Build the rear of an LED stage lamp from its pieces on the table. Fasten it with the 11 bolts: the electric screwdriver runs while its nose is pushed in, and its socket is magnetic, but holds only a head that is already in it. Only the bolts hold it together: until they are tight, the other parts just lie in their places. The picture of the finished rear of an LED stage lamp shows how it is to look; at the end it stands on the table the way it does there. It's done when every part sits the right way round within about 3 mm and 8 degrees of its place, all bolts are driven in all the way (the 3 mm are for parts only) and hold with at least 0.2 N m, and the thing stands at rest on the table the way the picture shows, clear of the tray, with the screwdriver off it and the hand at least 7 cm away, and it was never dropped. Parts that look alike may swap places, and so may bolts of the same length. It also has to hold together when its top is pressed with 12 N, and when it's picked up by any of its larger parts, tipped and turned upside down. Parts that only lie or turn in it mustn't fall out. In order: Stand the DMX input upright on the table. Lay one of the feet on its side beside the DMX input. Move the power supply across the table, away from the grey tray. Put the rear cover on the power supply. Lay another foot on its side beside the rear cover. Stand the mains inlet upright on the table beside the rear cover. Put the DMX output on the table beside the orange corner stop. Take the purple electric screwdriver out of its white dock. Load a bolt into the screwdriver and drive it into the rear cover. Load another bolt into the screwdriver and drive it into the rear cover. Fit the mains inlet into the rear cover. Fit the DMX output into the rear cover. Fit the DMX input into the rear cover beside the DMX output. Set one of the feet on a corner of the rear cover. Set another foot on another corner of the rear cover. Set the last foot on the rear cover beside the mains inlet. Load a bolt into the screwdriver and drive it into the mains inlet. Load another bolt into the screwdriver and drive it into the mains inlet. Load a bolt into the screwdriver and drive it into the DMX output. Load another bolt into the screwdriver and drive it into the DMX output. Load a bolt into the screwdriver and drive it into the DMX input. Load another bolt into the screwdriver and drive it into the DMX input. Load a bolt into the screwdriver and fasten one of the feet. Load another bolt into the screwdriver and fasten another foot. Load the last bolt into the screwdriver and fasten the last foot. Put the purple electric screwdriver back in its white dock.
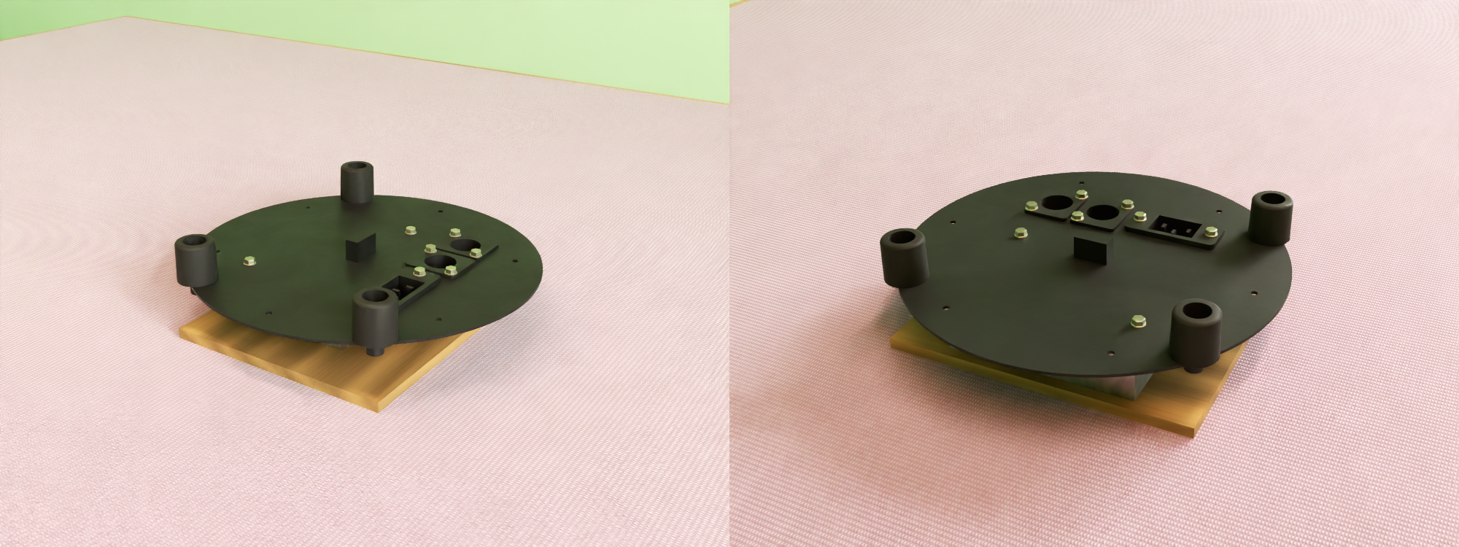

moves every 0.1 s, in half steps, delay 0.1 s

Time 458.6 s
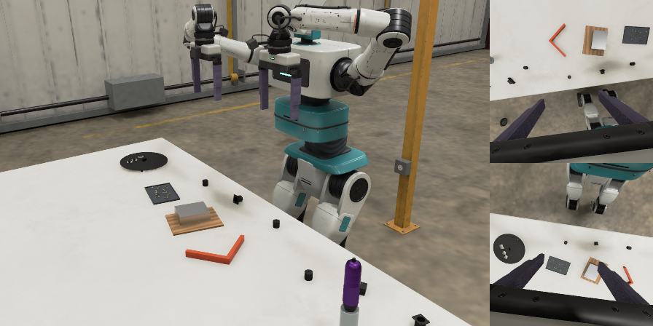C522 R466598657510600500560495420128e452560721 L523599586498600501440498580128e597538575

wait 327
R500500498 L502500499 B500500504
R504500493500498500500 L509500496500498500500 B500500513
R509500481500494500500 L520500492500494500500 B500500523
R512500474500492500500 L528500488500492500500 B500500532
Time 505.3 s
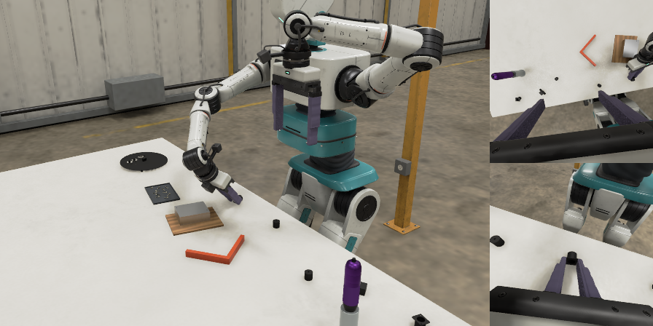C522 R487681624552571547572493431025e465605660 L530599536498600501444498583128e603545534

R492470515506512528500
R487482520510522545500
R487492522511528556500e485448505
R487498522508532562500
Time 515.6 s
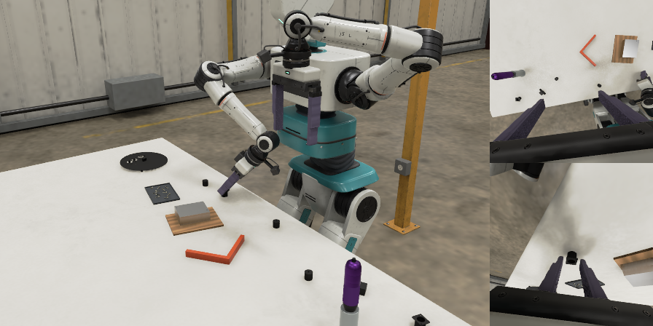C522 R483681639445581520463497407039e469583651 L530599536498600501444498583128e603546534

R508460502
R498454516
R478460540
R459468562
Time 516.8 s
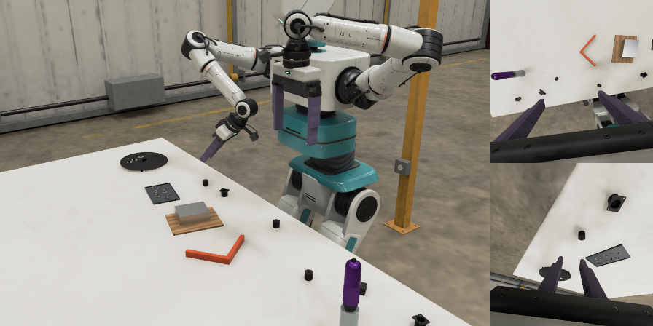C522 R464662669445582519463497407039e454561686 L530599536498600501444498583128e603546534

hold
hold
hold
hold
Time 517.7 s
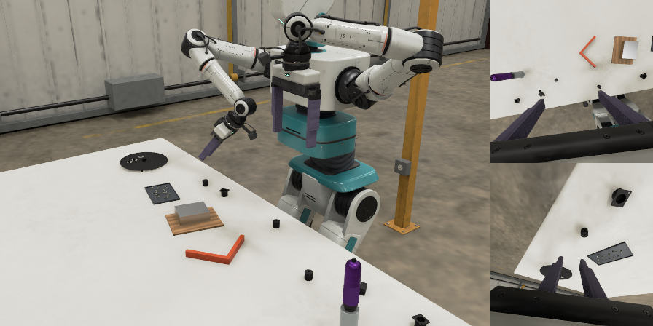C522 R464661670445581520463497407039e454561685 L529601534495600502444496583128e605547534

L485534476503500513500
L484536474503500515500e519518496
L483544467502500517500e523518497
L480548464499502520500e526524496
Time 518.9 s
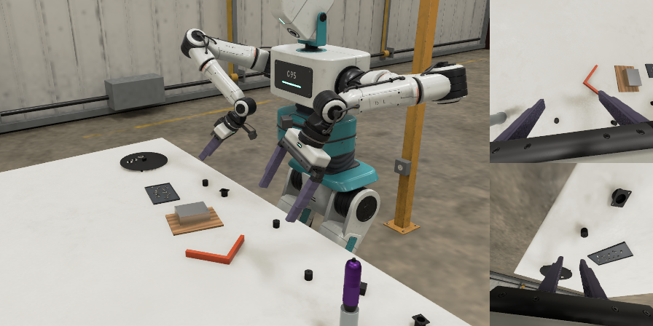C522 R464661669445581519463497407039e454561685 L515641512447584503459471587128e621569531

L475576494484512531500e526564502
L473570502478516534500e521564505
Re499504504 L468558507467522535500e519564507
L460538511454530536500e513560507
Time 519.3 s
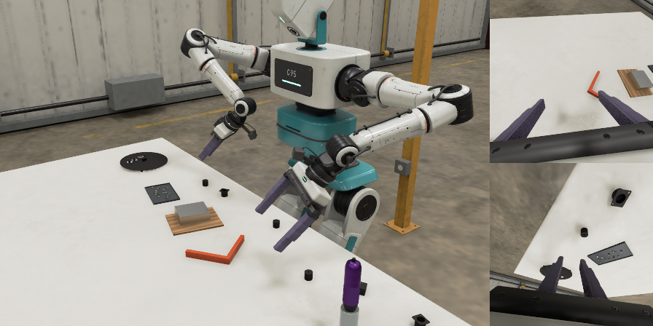C522 R464661669445581519463497407039e454561685 L509657512427568499478479595128e626584532

L449512515438538537500e505556505
Re502498500 L439482514417544540500e497550503
L430446516403546545500e491544502
L431418521399544544500e485538501
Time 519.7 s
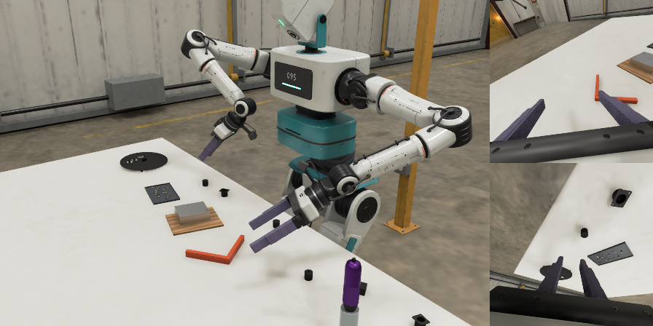C522 R464661669445581519463497407039e454561685 L497655514410544493506527596128e626596532

L441412531402538542500e484534498
L451404542405534543500
L462408555411532545500
L473414572416534544500e476522496
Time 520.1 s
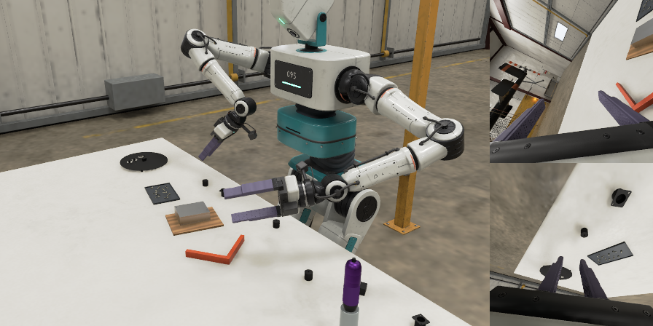C522 R464661670445581520463497407039e454561685 L483633523400504504505592539128e622603532

L484426585418534542500
L496442596420534541500
L506462604425538540500e473516494
L515480608427540538500
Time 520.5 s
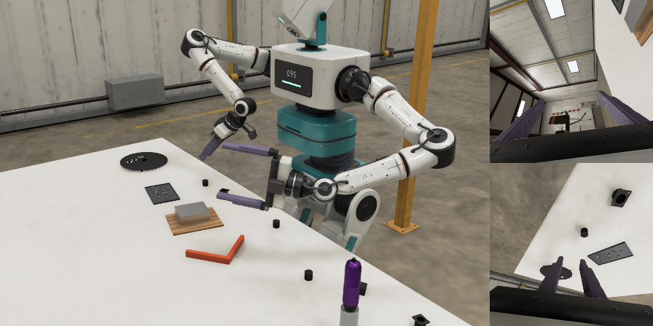C522 R464661670445581520463497407039e454561685 L481618543408485535477595481128e616607531

L526498609430540537500
L535516605432542535500e469508493
L539532594437542532500
L544544582440544529500
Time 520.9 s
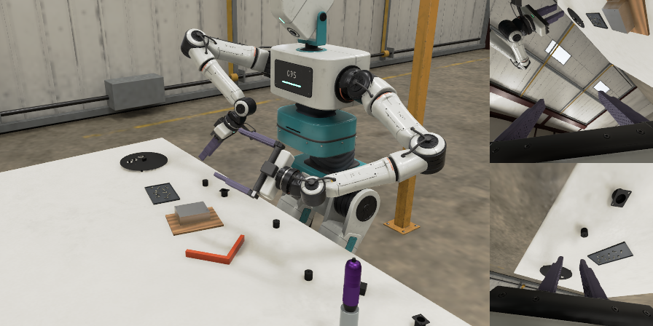C522 R464661670445581520463497407039e454561685 L487619564425488565446569452128e610609530

L549556571443544525500
L552564558445542524500e469498491
L551568543450542521500
L551568528455542516500
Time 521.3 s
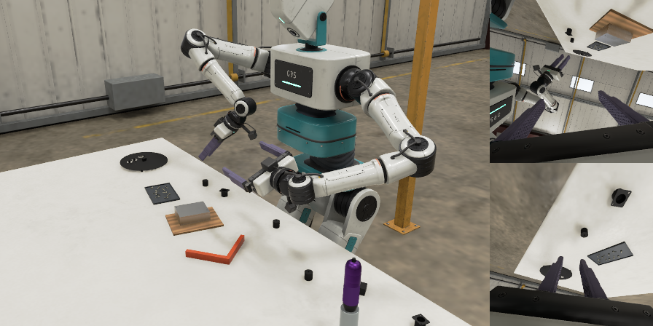C522 R464662670445581520463497407039e454561685 L499633581455512589416529454128e603610528

L550568516458540513500
L547564503460536511500
L542560496463534510500e477490494
L538554488468532507500
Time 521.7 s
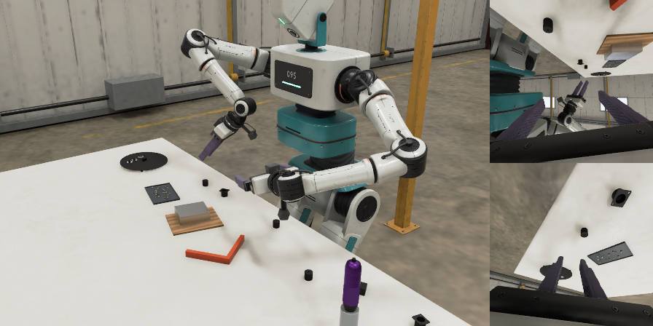C522 R464661670445581519463497407039e454561685 L509646583476533591405511471128e598609527

L535548484472528506500
L531542483477524503500
L525532481479520501500
L519526482481518502500
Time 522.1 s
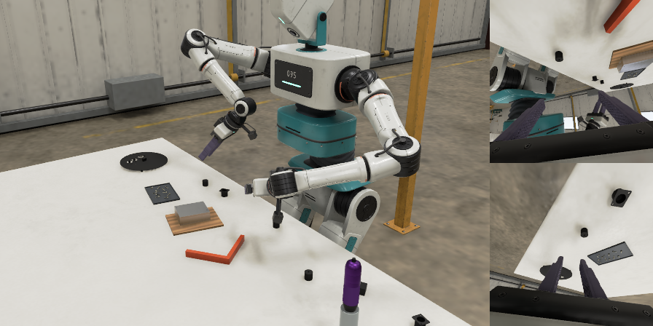C522 R464661670445581520463497407039e454561685 L517657580494552585400503491128e595609527

L516522483485514501500
L511514488490510500500
L508508494494506501500
L503504497
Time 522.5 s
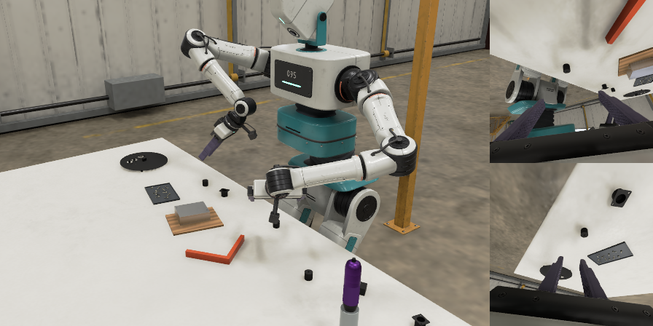C522 R464661670445581519463497407039e454561685 L520661577501559581400502500128e593608527

hold
L500500500
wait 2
L500504500500502500460
L500524500500502500460
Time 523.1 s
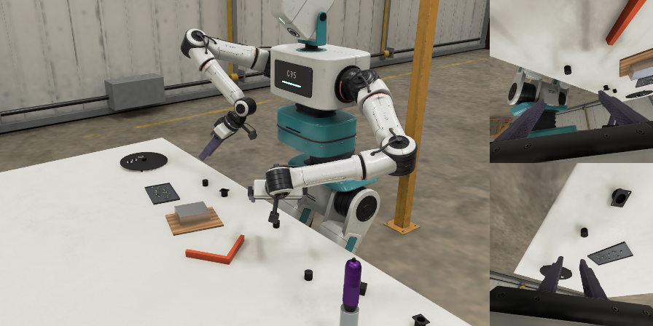C522 R464661670445581519463497407039e454561685 L520661577501559580400502500128e593609527

L500544500500500500460
L500552500
L500552500
L502550500498500500460
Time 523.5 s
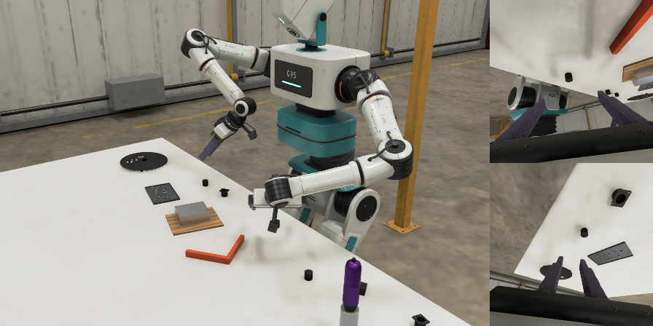C522 R464661670445581519463497407039e454561685 L520672577501559581400502500092e591613528

L502546500498500500460
L502528500500500500460
L500508500500500500460
L498500500500500500475
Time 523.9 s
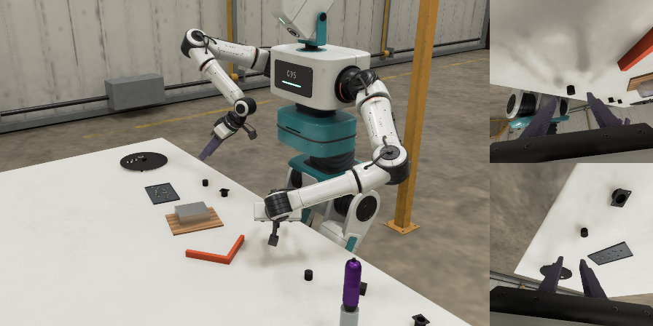C522 R464661669445581519463497407039e454561685 L520678577502559581400502500052e590615529

hold
L500500500
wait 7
L500502502
L501510506
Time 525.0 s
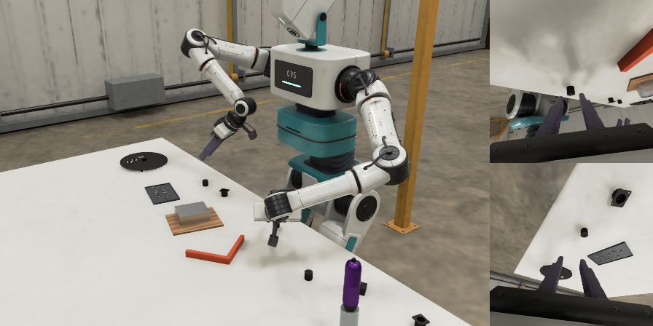C522 R464661670445581519463497407039e454561685 L520678577502559581400502500038e590615529

L501516513
L502520517498498500500
L502522517
L501522515e498504501
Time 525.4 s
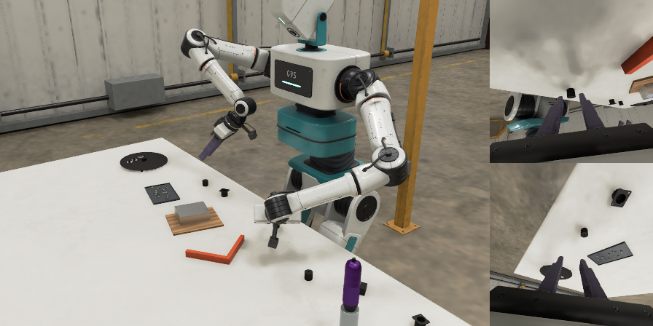C522 R464661670445581519463497407039e454561685 L521683580501560580400502500038e590617530

L501520515
hold
hold
L500500500500500502462
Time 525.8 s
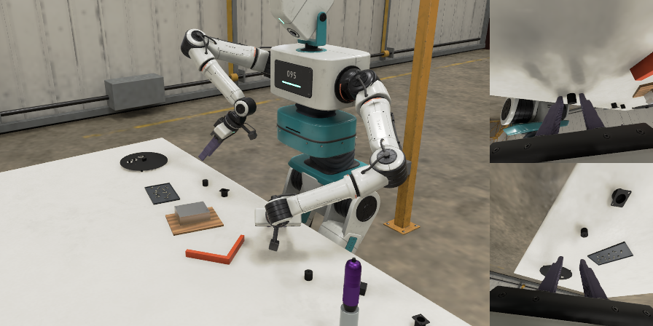C522 R464661670445581519463497407039e454561685 L521685582501560580400502500038e590618530

hold
hold
hold
hold
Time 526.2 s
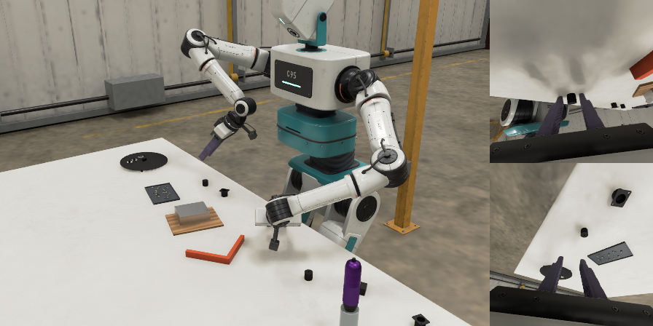C522 R464661670445581519463497407039e454561685 L521685582501560580400501500024e590618530

hold
hold
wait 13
L498488500
L498472500
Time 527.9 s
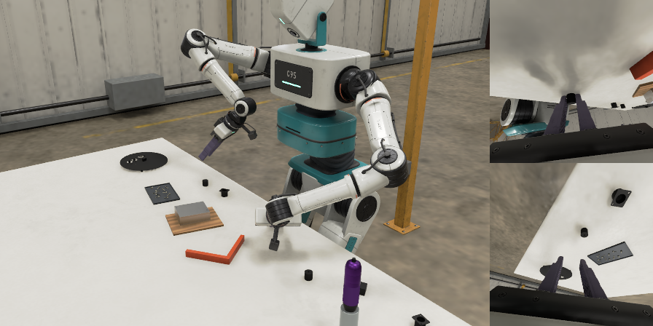C522 R464661669445581520463497407039e454561685 L521684582501560580400502500021e590617530

L487466511497506512500
L469470528493514531500
L451482542487520548500
L440496554481526561500
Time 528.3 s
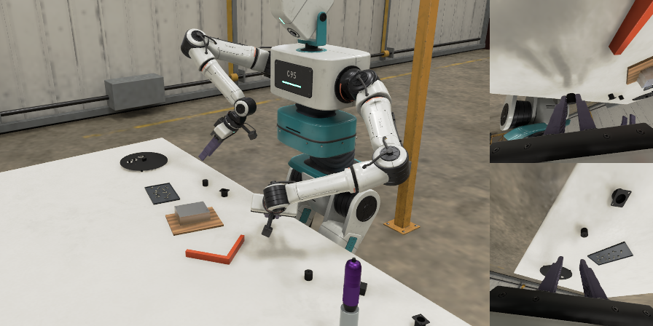C522 R464661670445581520463497407039e454561685 L513678590493565575404475513021e590616529

L435502559476532566500
L430502560472534565500
L430502560471536563500
L432500560467538560500e455512510
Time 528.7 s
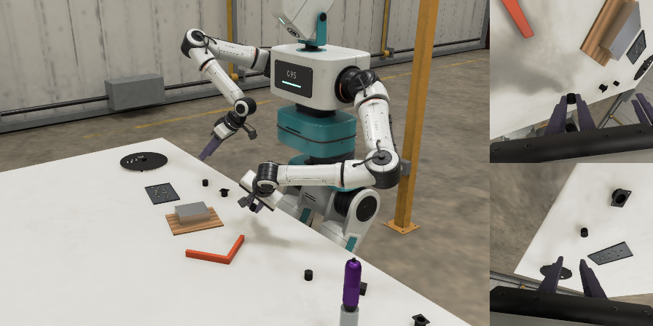C522 R464661670445581520463497407039e454561685 L499679603478573564435440546021e584620532

L431500558465538560500
L429502555462540557500
L429504557459540552500
L429502557455542549500
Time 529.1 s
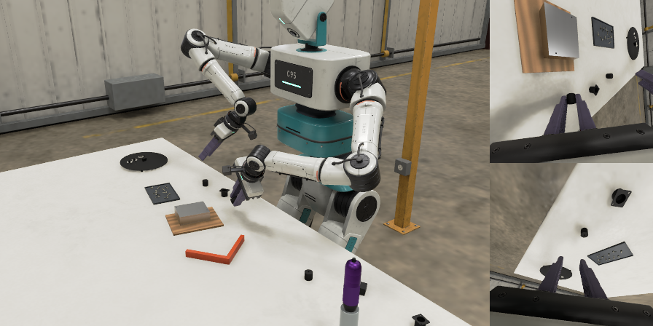C522 R464661669445581520463497407039e454561685 L484680616464578551482441578021e570623536

L431500558454542547500
L431500558453542544500
L432500554449544541500
L435502550446544539500
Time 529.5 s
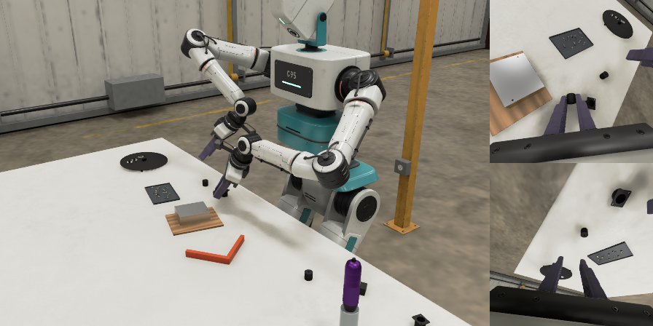C522 R464661669445581520463497407039e454561685 L470681627453580537522470593021e550623546

L450510539457532527500
L470520524476518515500
L488526509490508506500
L499528504
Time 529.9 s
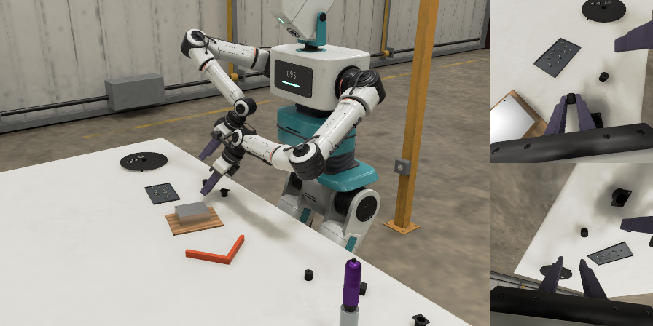C522 R464661669445581520463497407039e454561685 L463686633448581528541495591021e541623554

L501520502
L500512500
L500506498
L500502498500500500515
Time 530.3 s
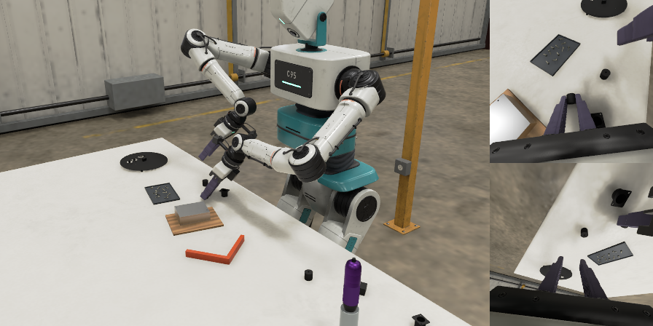C522 R464661670445581519463497407039e454561685 L463688633448581528541495591021e541624555

L500500498500500500514
L500500500
hold
hold
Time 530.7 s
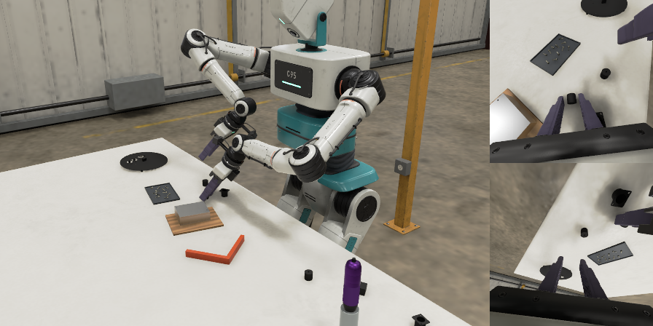C522 R464661670445581519463497407039e454561685 L463688633448581528541495591035e541624555

hold
hold
hold
hold
hold
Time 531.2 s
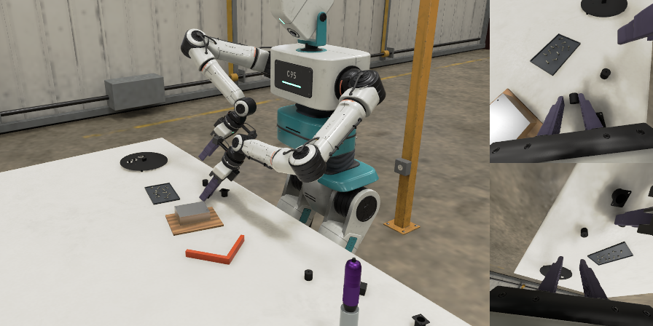C522 R464661670445581519463497407039e454561685 L463688633448581528541495591035e541624555

hold
hold
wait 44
L500496500
L504482499
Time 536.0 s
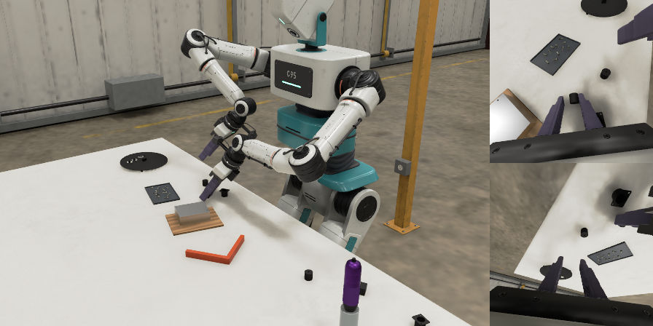C522 R464661670445581519463497407039e454561685 L463688633448581528541495591035e541624555

L509464496
L512448491
L515440487502494499500
L517452479514476493500
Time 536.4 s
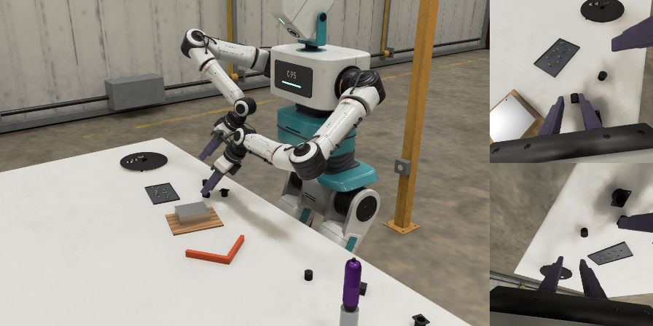C522 R464661670445581519463497407039e454561685 L465677631447580527539494592035e541620551

L523470473528458486500
L524484467537444482500
L527492463540436481500
L528494461541434481500e554538488
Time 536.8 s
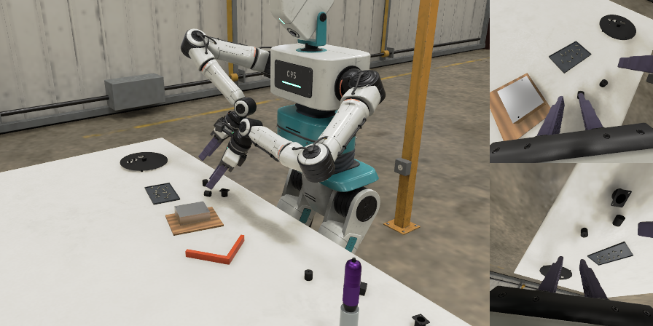C522 R464661669445581519463497407039e454561685 L470672626447580527504471596035e550624546

L528492459541434481500
L529494457541436481500
L527494457541436481500
L526492459542434479500
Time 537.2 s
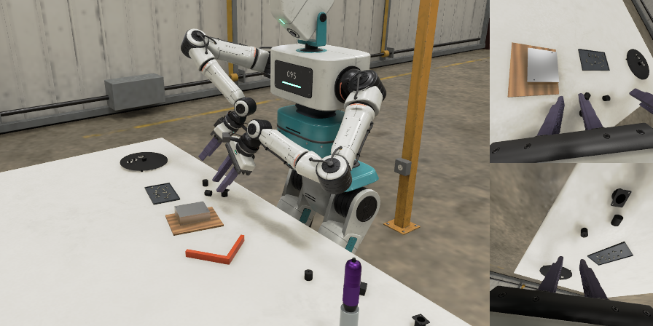C522 R464661670445581519463497407039e454561685 L475670617445580526454446571035e563630544

L528492461542434479500
L528494461541434481500
L528494459541434481500
L528494459541436481500e550518504
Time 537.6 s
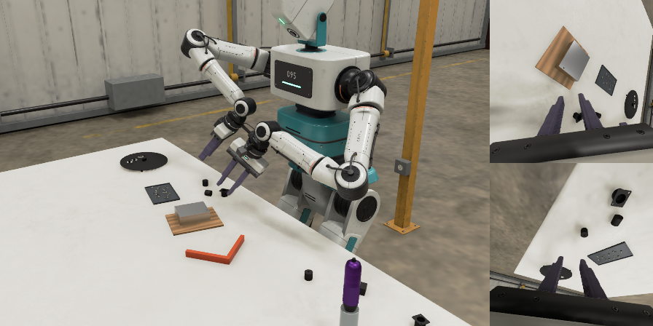C522 R464661670445581519463497407039e454561685 L480668608445580524422441519035e574634543

L528494459541436481500
L528494459542434479500
L528494459542434479500
L528496459540436481500
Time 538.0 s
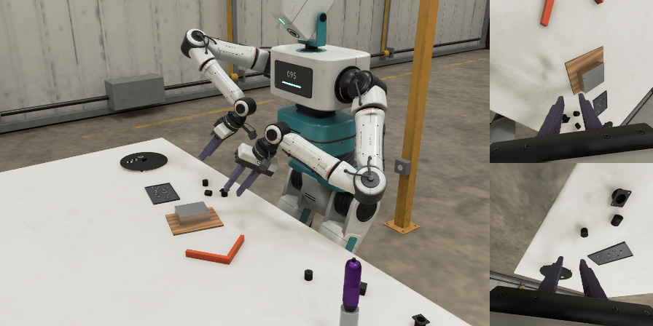C522 R464661670445581519463497407039e454561685 L486666597446581523419457460035e585637543

L527496457540436481500
L526494459541434481500
L528494459542434479500
L528494459542434479500e540506512
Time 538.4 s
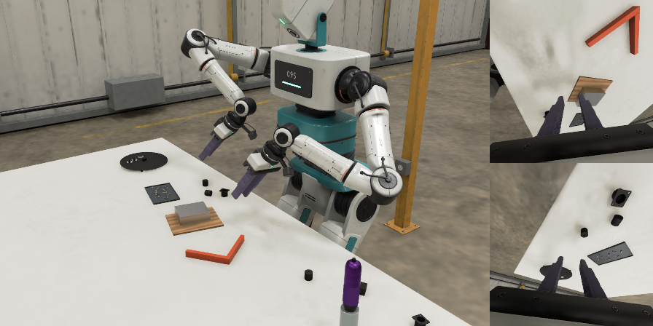C522 R464661670445581519463497407039e454561685 L492665587447582522447489416035e595638544

L528494459541434481500
L528494461540434481500
L528494459540436479500
L528494459542436479500
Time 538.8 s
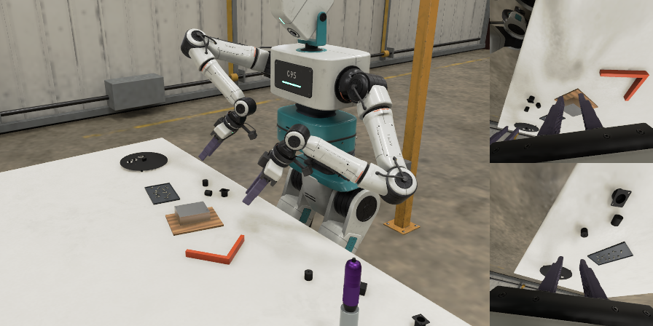C522 R464661670445581519463497407039e454561685 L499664577449583522496524403035e604638546

L528494459541434481500
L526492459540434481500e527508517
L526492459540434479500
L526494459542434479500
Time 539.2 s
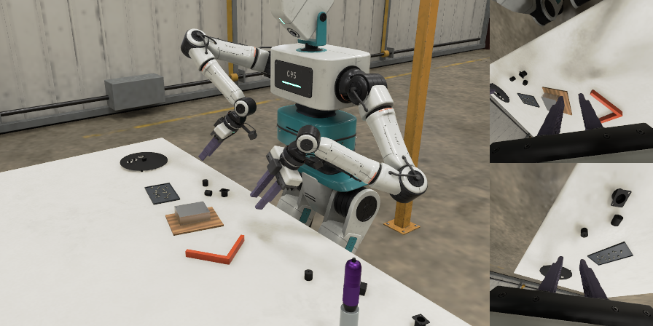C522 R464661670445581519463497407039e454561685 L506663567450583524546549426035e610639550

L528494459541436481500
L528494459541436481500
L527494457540434479500
L528492459540434479500e505510514
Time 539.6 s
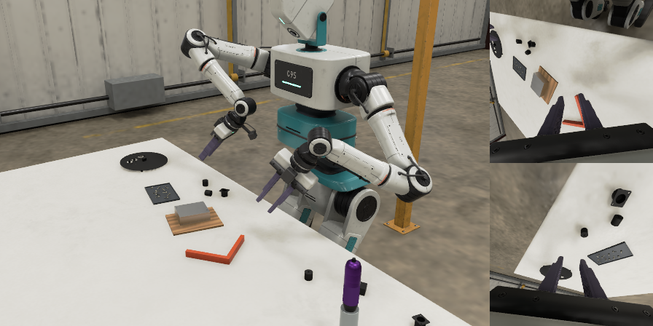C522 R464661670445581519463497407039e454561685 L513662558450583526580556477035e614640553

L528492461542434479500
L528494461542436479500
L530494462541436481500
L530494462541434481500e514496503
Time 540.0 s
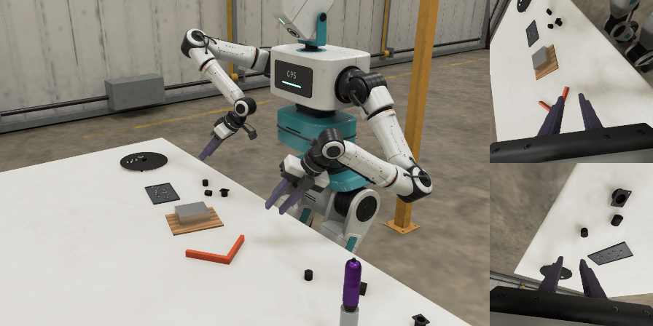C522 R464661670445581519463497407039e454561685 L520660550449582527584540536035e616642556

L528494461542434479500e519484490
L526496461540436479500
L523502464538440480500
L518512469530452485500
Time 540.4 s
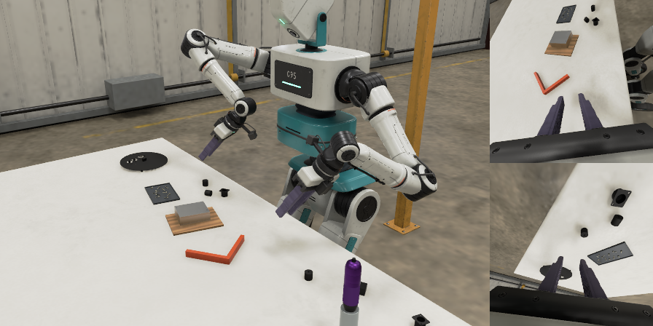C522 R464661670445581519463497407039e454561685 L527659542448581527553505585035e619641555

L514520477519470490500
L507526487509486496500
L501524496
L500514500
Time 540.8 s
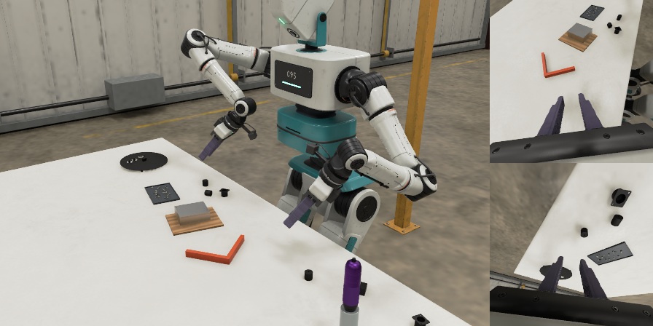C522 R464661670445581519463497407039e454561685 L529664539447580528540495591035e620642558

hold
hold
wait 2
R499502487501496496540
R497506462501490488540e493512513
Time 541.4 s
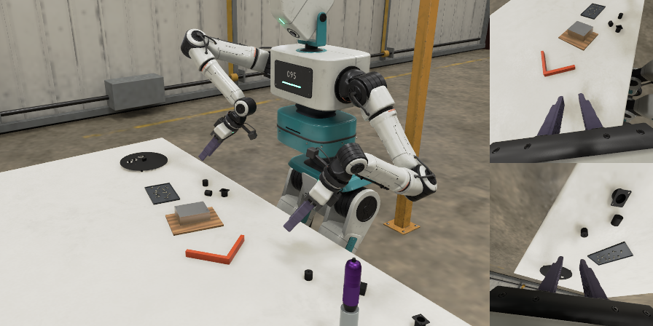C522 R464662669446582519464498407039e454561685 L529665539447580527540495591035e620642558

R495508435503484478540e489518520
R492510414505478470540
R491510399503472468540
R494512396502470467538
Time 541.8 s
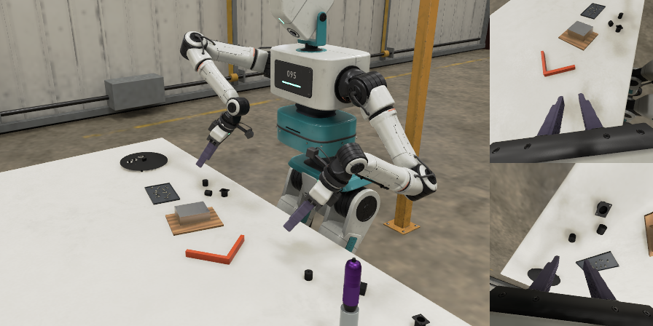C522 R462662654459590515477506403078e453564687 L529665539447580527540495591035e620642558

R496514396500470467500
R496514394497468469500
R494510394497468470500
R494506394495468470500
